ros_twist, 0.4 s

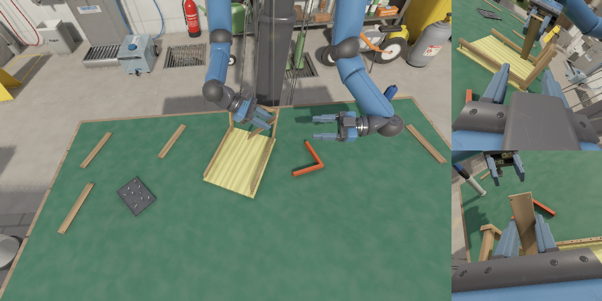R 467 44 206, 2 87 -49, 99 -10 -13, 29. L 448 214 193, 8 -98 -17, -94 -13 31, 56. Base. Camera 1017 67 802, -55 -19 -81, -24 97 -6

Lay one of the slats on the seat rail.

right_twist: {linear: {x: -0.006, y: -0.026, z: -0.107}, angular: {x: -1.15, y: 0.03, z: 0.03}}
right_gripper: {position: 0.000}
left_twist: {linear: {x: -0.060, y: 0.225, z: -0.016}, angular: {x: 0.67, y: 0.54, z: 0.68}}
left_gripper: {position: 0.056}
cmd_vel: {linear: {x: 0.000, y: 0.000}, angular: {z: 0.000}}
